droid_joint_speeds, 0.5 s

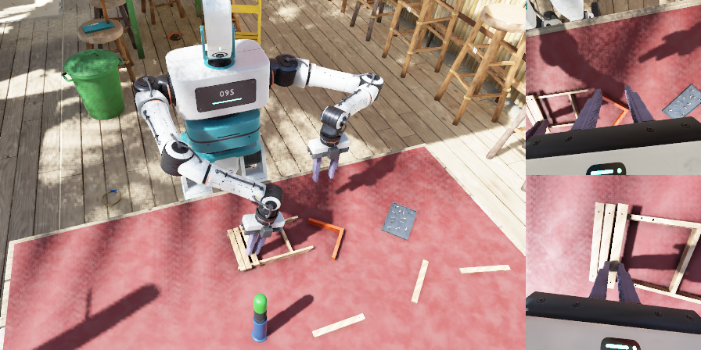R joints 86 -3 -109 59 89 -84 63, 509 -25 40, 0 -24 -97, -1 97 -24, 17. L joints 71 66 -66 124 88 -100 56, 370 280 169, 1 0 -100, 1 100 0, 49. Torso joints 349. Base. Camera 1230 -247 1186, -66 23 -72, 32 95 1

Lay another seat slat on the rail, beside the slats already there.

[-0.01, 0.01, 0.00, 0.00, -0.01, 0.01, 0.00, 1.00, 0.00, 0.00, 0.00, 0.00, 0.00, 0.00, 0.00, 0.61, 0.000, 0.000, 0.000, 0.000]
